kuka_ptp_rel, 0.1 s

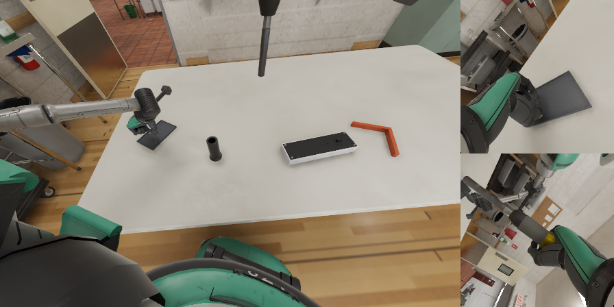R joints 93 27 -50 104 -63 47 70, 447 124 512, 57 82 -8, -82 56 -7, 0, tips 35 61 104, 20 35 71, 6 35 71, -9 30 66, -22 29 64. L joints 92 81 -106 107 -134 87 -59, 435 507 31, 0 5 -100, -6 -100 -5, 0, tips 18 -38 106, 19 -51 108, 7 -44 70, -10 -40 63, -22 -39 57. Torso joints 209. Base. Head 20 46. Camera 145 28 487, 52 24 -82, 34 -94 -6

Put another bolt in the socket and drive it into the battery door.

L: PTP_REL {A1 -0.54, A2 -0.47, A3 0.13, A4 -0.61, A5 0.93, A6 0.91, A7 2.73}
